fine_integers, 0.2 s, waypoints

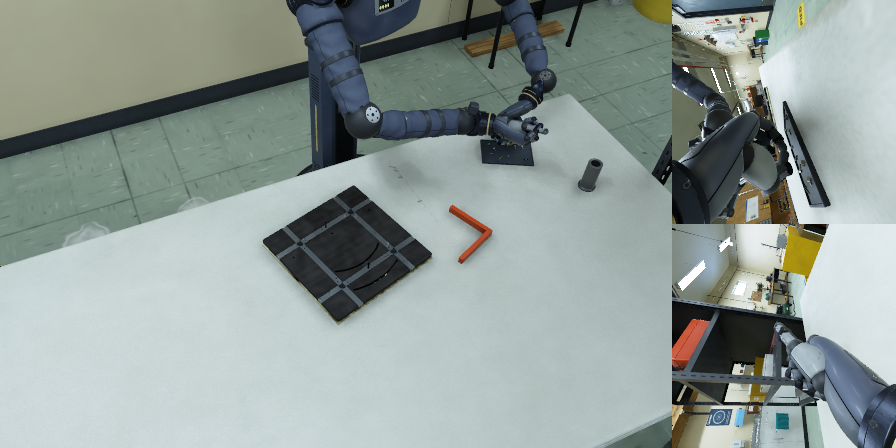R 571 154 215, 33 87 36, 92 -21 -33, 0, tips 66 95 80, 22 34 67, 5 30 59, -11 27 55, -28 41 72. L 470 171 24, 64 -55 -54, 64 77 -2, 0, tips 18 -40 107, 19 -53 108, 7 -43 68, -10 -41 61, -21 -41 55. Base. Camera 1246 -1119 1369, -49 41 -77, 64 77 0
57121,15388,21514,-12022,-5412,-13591,0,6608,9493,7999,2150,3450,6660,544,3031,5927,-1089,2701,5480,-2784,4127,7189,46986,17098,2367,7252,20439,-4308,0,1757,-3994,10655,1895,-5264,10803,654,-4343,6801,-961,-4093,6058,-2143,-4061,5490,0,0,0

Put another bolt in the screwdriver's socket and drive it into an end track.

56518,16052,20086,-12135,-5342,-13563,0,6402,9600,8014,2166,3521,6435,530,3244,5856,-1106,2877,5162,-2785,4123,7052,46976,17027,2311,7244,19943,-4164,22,1759,-4170,10609,1983,-4979,10534,650,-4353,6826,-964,-4096,6066,-2120,-4060,5494,-2,1,0
